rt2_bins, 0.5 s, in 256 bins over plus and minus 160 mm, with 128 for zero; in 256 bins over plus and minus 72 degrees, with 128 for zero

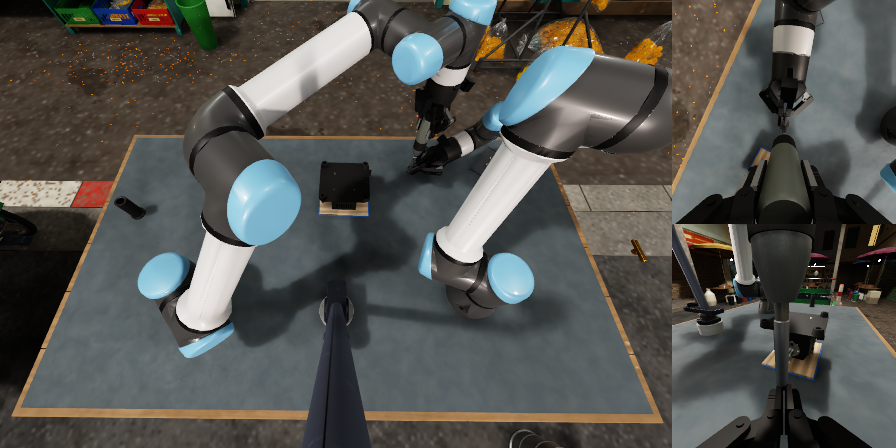R 456 -262 112, -35 88 -32, 93 37 0, 2. L 447 -241 309, 1 -2 -100, -89 -47 1, 36. Camera -99 1 842, 43 0 -90, 1 -100 0

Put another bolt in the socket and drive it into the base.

0 128 128 128 128 128 128 255 129 129 129 128 129 202 176
